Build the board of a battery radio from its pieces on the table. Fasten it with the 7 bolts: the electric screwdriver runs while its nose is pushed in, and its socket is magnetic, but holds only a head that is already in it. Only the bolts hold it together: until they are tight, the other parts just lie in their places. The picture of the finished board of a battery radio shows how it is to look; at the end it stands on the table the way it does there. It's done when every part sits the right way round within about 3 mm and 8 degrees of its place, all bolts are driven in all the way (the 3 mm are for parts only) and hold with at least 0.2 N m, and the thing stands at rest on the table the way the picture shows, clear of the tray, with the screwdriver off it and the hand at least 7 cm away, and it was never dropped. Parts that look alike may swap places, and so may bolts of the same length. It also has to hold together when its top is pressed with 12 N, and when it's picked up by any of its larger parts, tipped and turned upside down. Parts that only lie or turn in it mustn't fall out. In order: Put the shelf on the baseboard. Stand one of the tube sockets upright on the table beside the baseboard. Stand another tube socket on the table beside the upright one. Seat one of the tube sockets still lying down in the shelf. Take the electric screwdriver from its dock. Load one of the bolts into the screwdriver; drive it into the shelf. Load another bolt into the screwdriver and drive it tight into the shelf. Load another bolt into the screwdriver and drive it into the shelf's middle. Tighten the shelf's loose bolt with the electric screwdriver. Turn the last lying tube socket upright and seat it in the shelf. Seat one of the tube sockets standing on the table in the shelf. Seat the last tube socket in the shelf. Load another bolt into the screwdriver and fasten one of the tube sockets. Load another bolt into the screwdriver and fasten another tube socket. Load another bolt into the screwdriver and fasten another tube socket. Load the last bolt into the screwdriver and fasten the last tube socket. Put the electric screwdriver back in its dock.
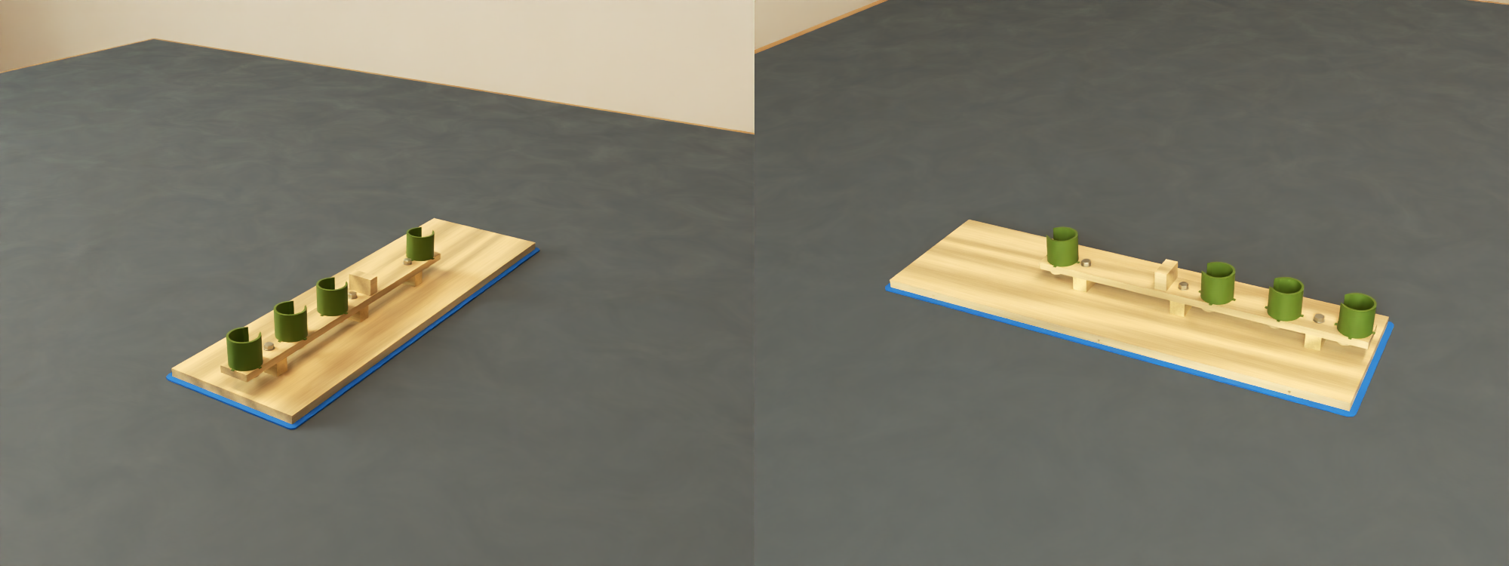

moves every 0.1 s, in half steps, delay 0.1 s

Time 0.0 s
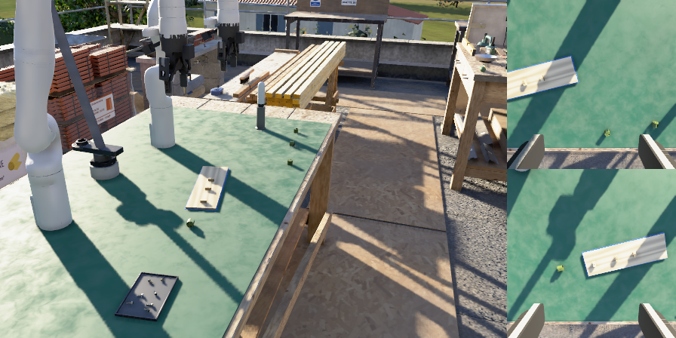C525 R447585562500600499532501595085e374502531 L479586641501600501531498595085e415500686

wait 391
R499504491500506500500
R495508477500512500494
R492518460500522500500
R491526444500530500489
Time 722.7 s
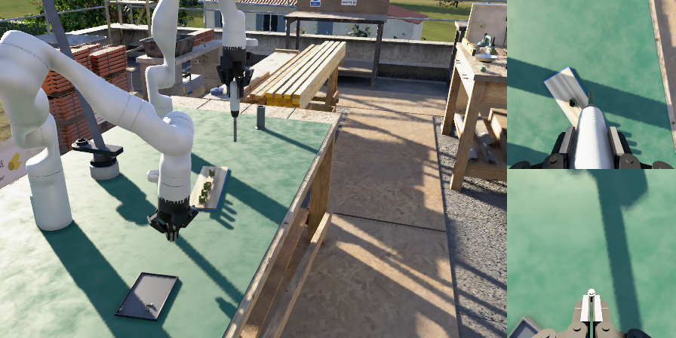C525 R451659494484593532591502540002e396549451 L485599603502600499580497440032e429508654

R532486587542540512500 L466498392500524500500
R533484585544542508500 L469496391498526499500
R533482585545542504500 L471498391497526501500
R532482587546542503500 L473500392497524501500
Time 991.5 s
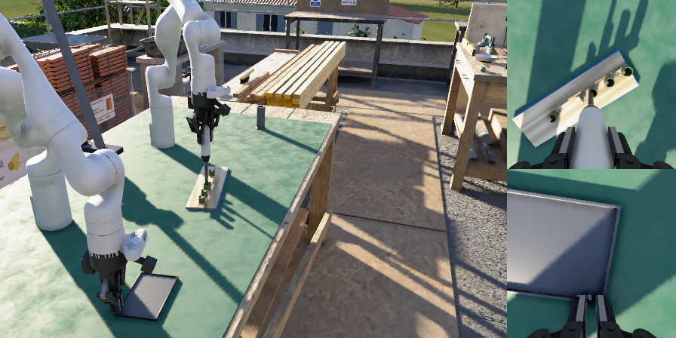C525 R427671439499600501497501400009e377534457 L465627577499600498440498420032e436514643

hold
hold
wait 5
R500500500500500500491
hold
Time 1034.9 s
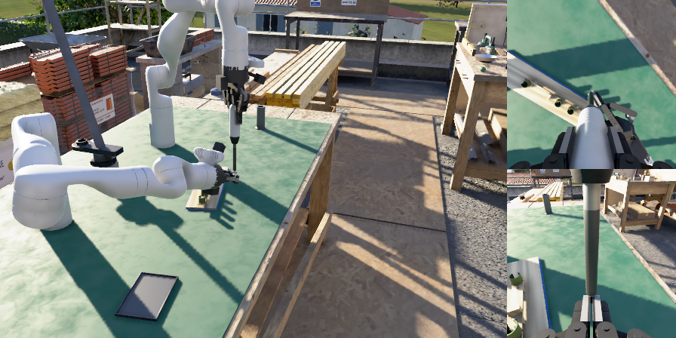C525 R485650559543538582589501454002e400603435 L488605563500600497548497412032e443526628

L500500500500534500500
L500500500500536500500
L500500500500536500500
L500500500500536500500
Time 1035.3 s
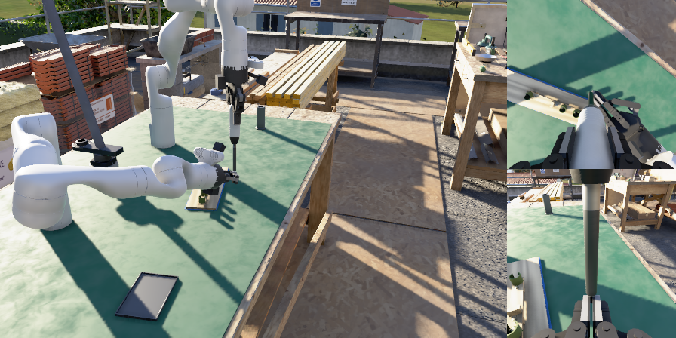C525 R485650559543538582589501454002e400603435 L488605563500600497525497403032e444526629

L500498500500536500500
L500500500500534500500
L498500499500534500500
L500500500500536500500
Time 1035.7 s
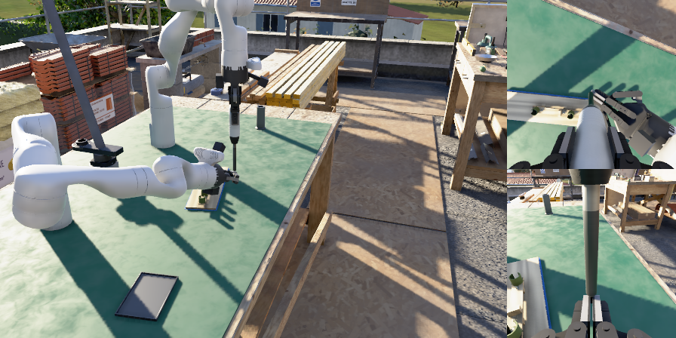C525 R485650559543537582589501454002e400603435 L488606563500600497499497400032e446526629

L500498500500536500500
L500498500500534500500
L500498500500534500500
L500500500500536500500
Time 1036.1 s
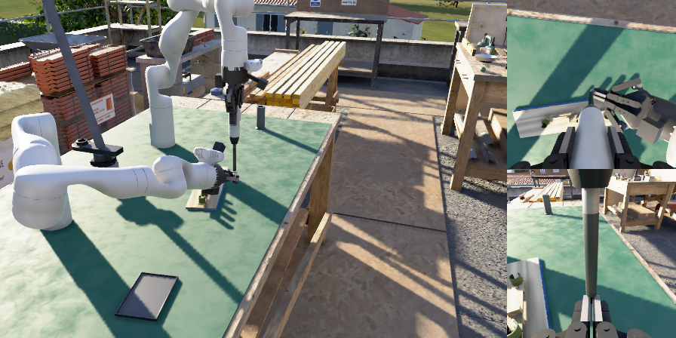C525 R485650559543537582589501454002e400603435 L488606562499600497473497404032e447526630

L498500499500536500500
L498500499501536498500
L498502499500536500500
L500500500500530500500
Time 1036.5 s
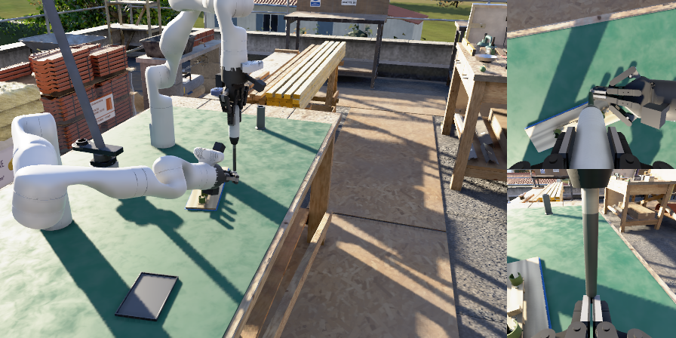C525 R485650559543537582589501454002e400603435 L488606562499600497448497415032e448526631

L500500500500516500500
L500500500500506500500
hold
hold
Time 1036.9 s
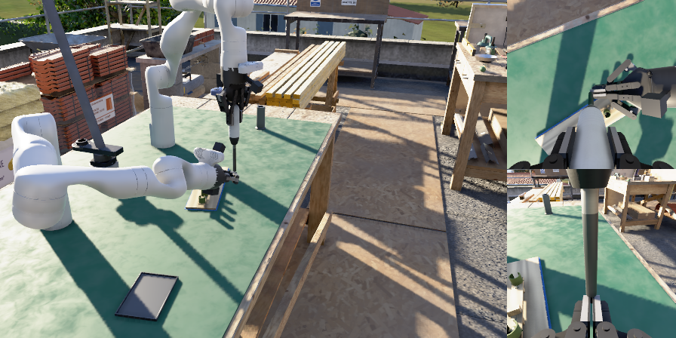C525 R485650559543538582589501453002e400603435 L488606562499600497438497421032e448526631

hold
hold
hold
hold
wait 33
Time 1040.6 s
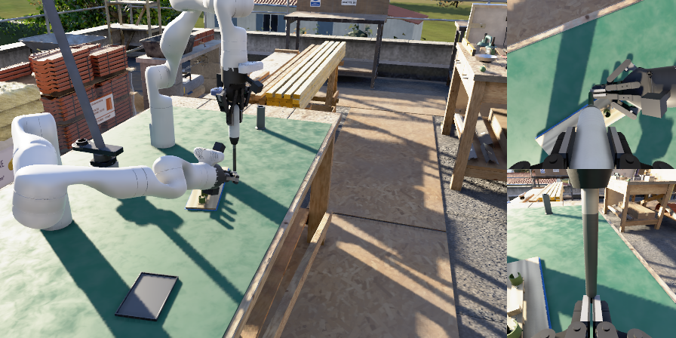C525 R485650559543538582589501454002e400603435 L488606562499600497439497421032e448526631

hold
R500500500500500500504
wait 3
R499500497
R497500491
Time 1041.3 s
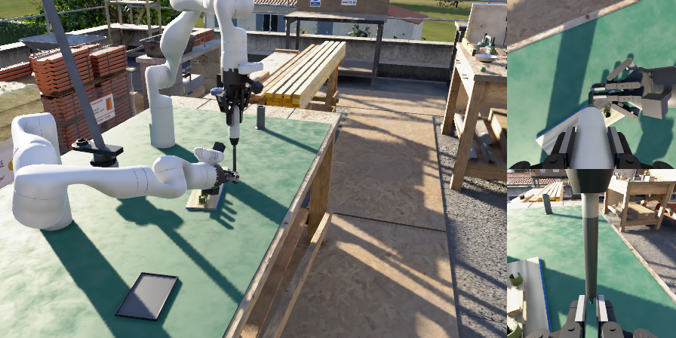C525 R485650559543538582589501454010e400603435 L488606562499600498439497421032e448526631

R490500480 L500494500
R483500469 L499490502
R474498458495500503505 L495488509
R465494446490500505500 L488488523
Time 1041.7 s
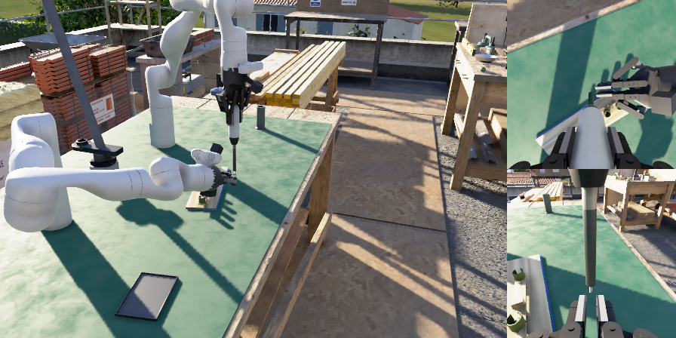C525 R482650554543538582588501453010e393603433 L488605562499600497439497421032e448526632

R458488435485500508510 L480494542
R448482428477500511500 L472502560
R443474424472498516507e437374504 L465510575
R439468418466498518500 L458514583
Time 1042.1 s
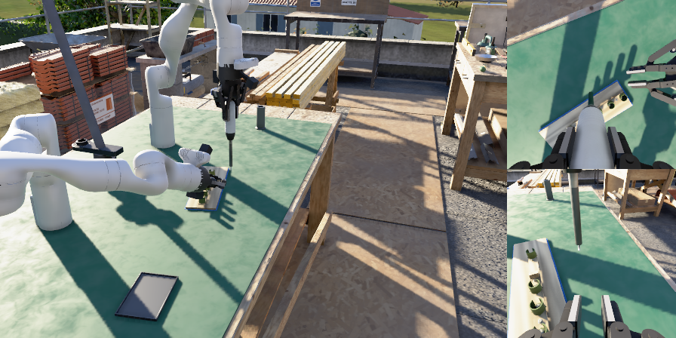C525 R473647539540551576588500453025e379583431 L483605572499600497439497421032e442516643

R437468416464498520506 L454518586
R437470416464500520500 L454516586502500501500
R437472418463500522503 L461518586
R437472418463498522500e455396552 L463522578
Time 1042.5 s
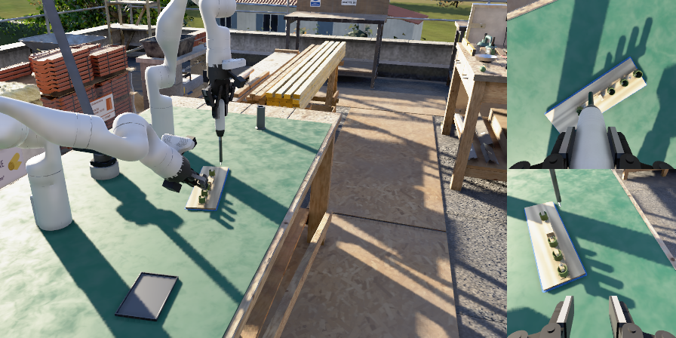C525 R459640521532573560588501452039e366555439 L474610590499600497439497421032e433508658

R437470416464498520500 L467528567
R439470412464500520500 L475528551
R441470417466498520500 L484528535
R449474426468498519500 L491528516
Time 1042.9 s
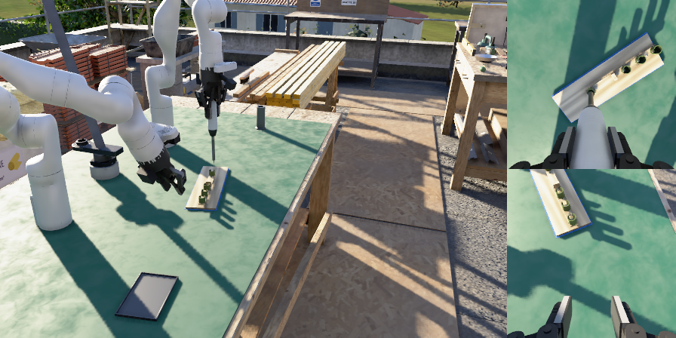C525 R446634503521590538588500452039e357537451 L468616603499600497439497421032e428504666

R461480441476500515504 L496524505
R474486458482500511500 L500518500
R484492473489500507500 L498510499
R493498489
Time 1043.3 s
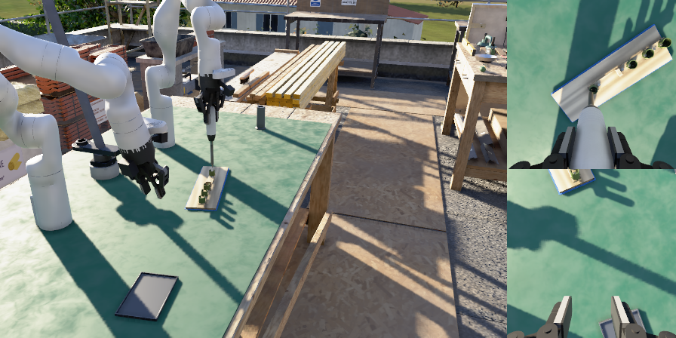C525 R438630492512596524588501453043e354530458 L467621605499600498439498421032e429505664

R497500495497500501500
R500500500497500501497
hold
hold
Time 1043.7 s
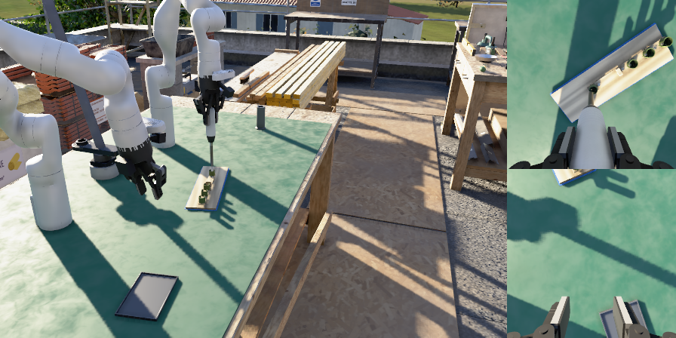C525 R437630491511597522588501452043e355529459 L467621605499600498439498421032e429505664

hold
hold
hold
hold
hold
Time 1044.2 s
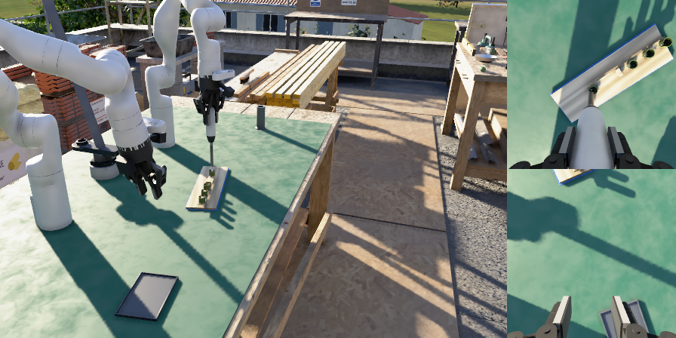C525 R437630491511597522588501452040e355529459 L467621605499600498439498421032e429505664

hold
hold
hold
hold
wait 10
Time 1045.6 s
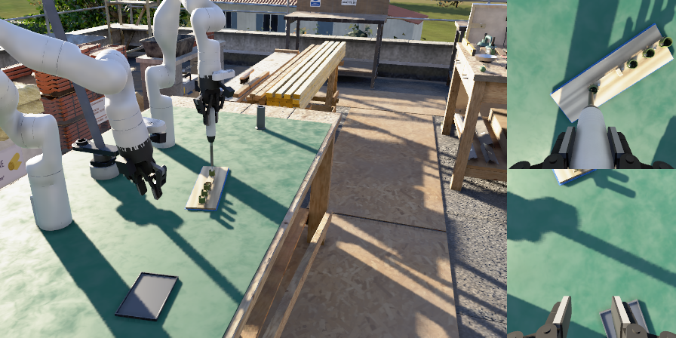C525 R437630491511597522588501452040e355529459 L467621605499600498439498421032e429505664

hold
hold
hold
hold
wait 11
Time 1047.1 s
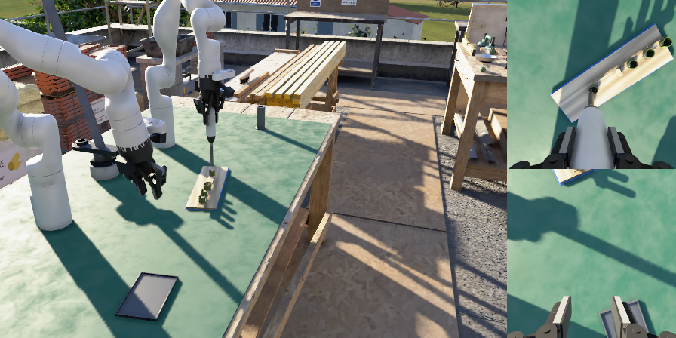C525 R437630491511597522588501452040e355529459 L467621605499600498439498421032e429505664

hold
hold
hold
hold
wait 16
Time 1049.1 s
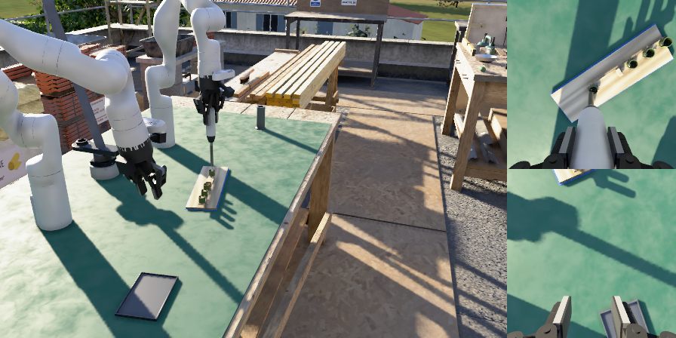C525 R437630491511597522588501452040e355529459 L467621605499600498439498421032e429505664

hold
hold
hold
hold
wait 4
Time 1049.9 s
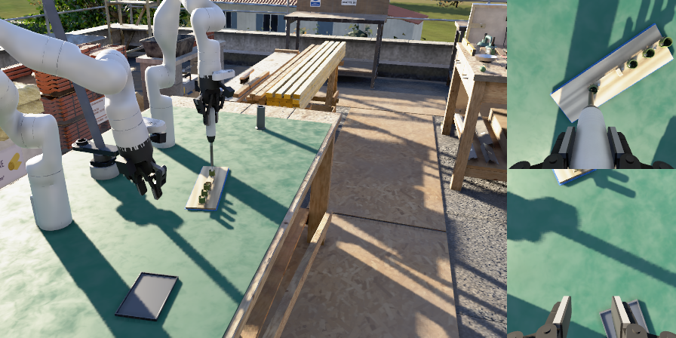C525 R437630491511597522588501452040e355529459 L467621605499600498439498421032e429505664

hold
hold
hold
hold
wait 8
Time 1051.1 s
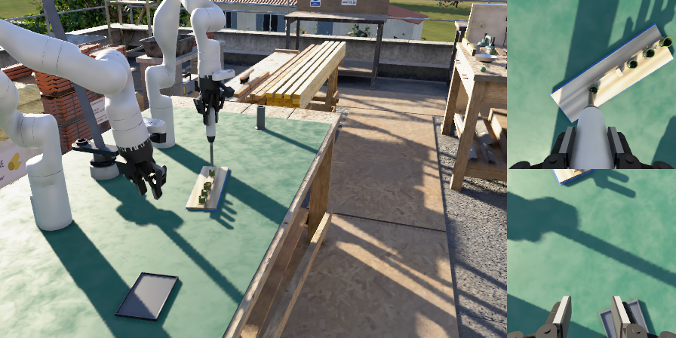C525 R437630491511597522588501452040e355529459 L467621605499600498439498421032e429505664

hold
L501500498
L501502496
L499504496
L499504497
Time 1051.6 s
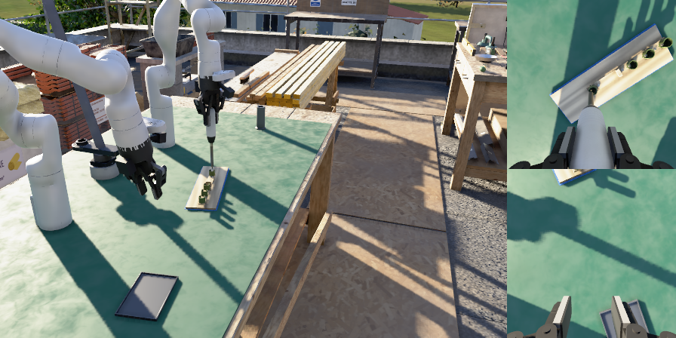C525 R437630491511597522588501452040e355529459 L467622604499600498439498421032e430505664

L501504498
L500506500
L500506500
L500508500
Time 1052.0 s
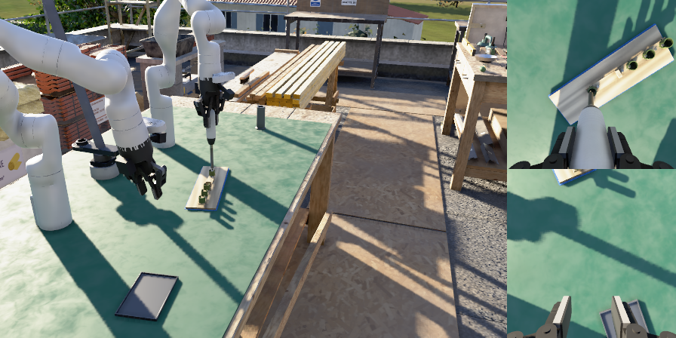C525 R437630491511597522588501452040e355529459 L467623604499600498439498421032e430505663

L500508500
L500508500
L500504500
hold
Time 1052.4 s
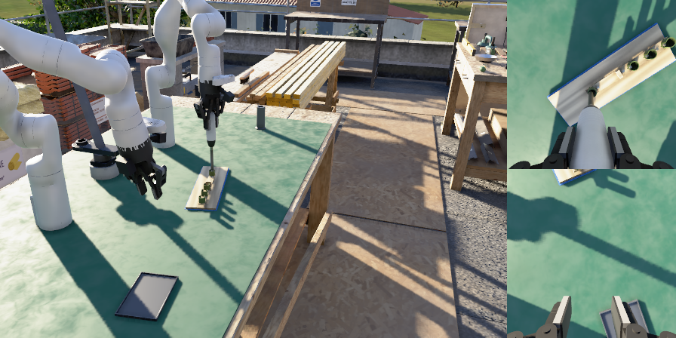C525 R437630491511597522588501452040e355529459 L467625604499600498439498421032e431506662

hold
hold
hold
hold
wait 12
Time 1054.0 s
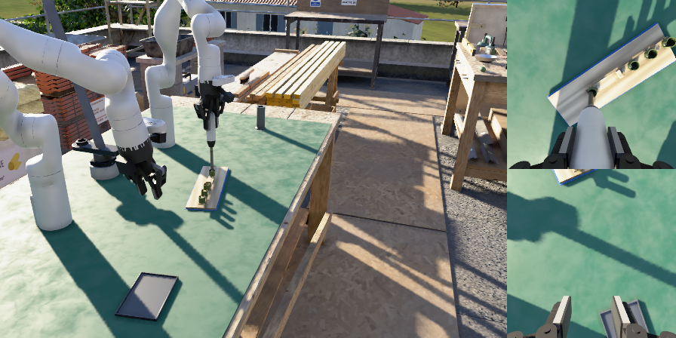C525 R437630491511597522588501452040e355529459 L467625604499600498439498421032e431506662

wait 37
L499500502
L499502502
L499502502
L500502500
hold
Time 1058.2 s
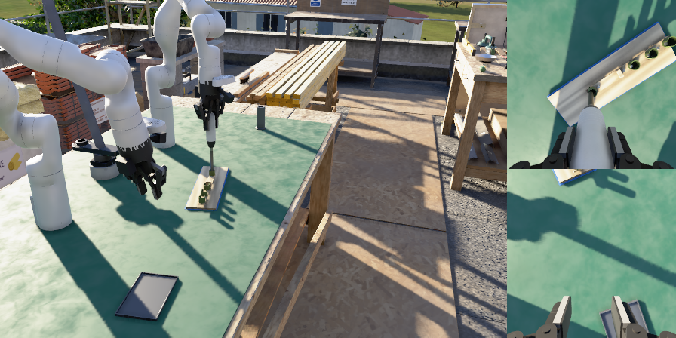C525 R437630491511597522588501452040e355529459 L467626604499600498439498421032e431506662

hold
hold
hold
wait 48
L500500500
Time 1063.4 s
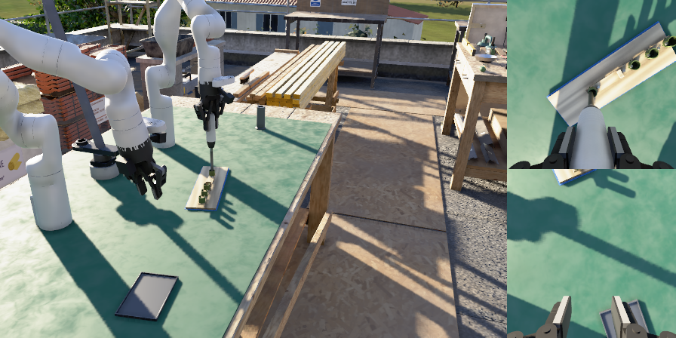C525 R437630491511597522588501452040e355529459 L467626604499600498439498421032e431506662

L500504500
L500508500
L500510500
L500510500
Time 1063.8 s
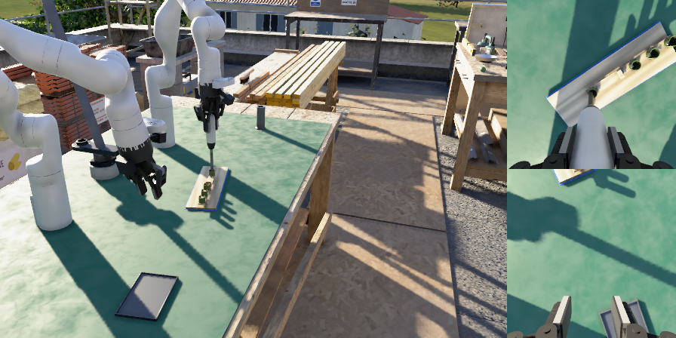C525 R437630491511597522588501452040e355529459 L467627604499600498439498421032e431506662

L500510500
hold
hold
L500508500
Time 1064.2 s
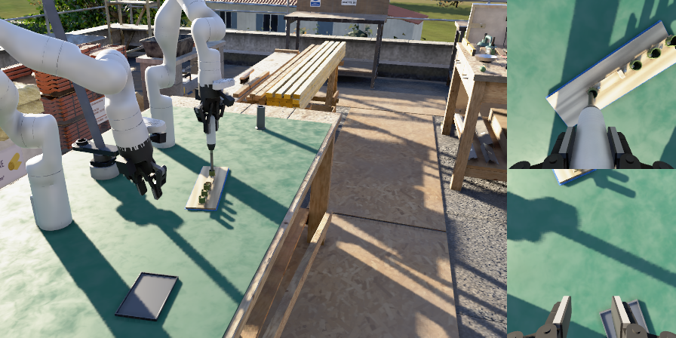C525 R437630491511597522588501452040e355529459 L467628604499600498439498421032e432506661

hold
hold
hold
L497508501
